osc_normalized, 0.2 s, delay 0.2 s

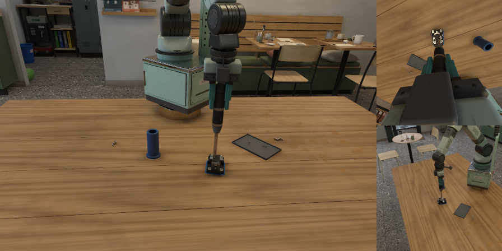R 258 365 218, -1 -1 -100, 59 -81 0, 31. Camera 868 742 508, -70 -55 -45, -63 77 3

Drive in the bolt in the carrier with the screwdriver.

[0.001, 0.003, -0.003, 0.000, 0.000, 0.000, 1.00]
